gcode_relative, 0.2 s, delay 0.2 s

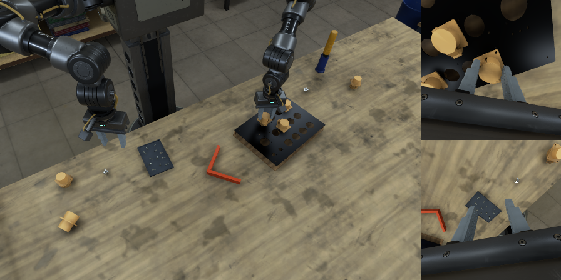R 511 -380 267, 0 0 -100, -64 -77 0, 47. L 556 205 84, -1 0 -100, -45 -89 0, 36. Base. Camera 1138 -460 1047, -49 34 -80, 54 84 3

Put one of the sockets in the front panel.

T2 G91 G1 X0.3 Y-0.1 Z-7.2 A0.0 B0.0 C0.0 S0.0
